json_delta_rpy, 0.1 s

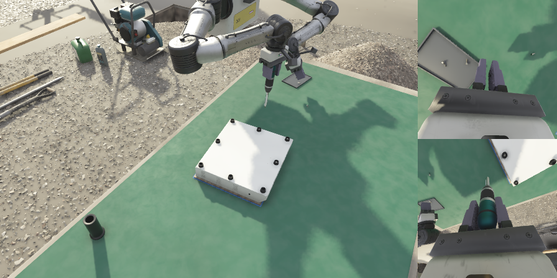R 393 -323 287, 1 0 -100, -29 -96 0, 31. L 401 66 76, 52 11 -84, 34 -94 8, 10. Base. Camera 754 -1237 878, -41 58 -70, 82 58 -1

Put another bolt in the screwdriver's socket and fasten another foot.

{"right": {"position": {"x": -6.0, "y": -18.0, "z": -2.3}, "rotation": {"roll": 0.1, "pitch": 0.0, "yaw": -3.1}, "grip": 0.00}, "left": {"position": {"x": -3.4, "y": 5.5, "z": -2.4}, "rotation": {"roll": -0.6, "pitch": 2.4, "yaw": 2.9}}}
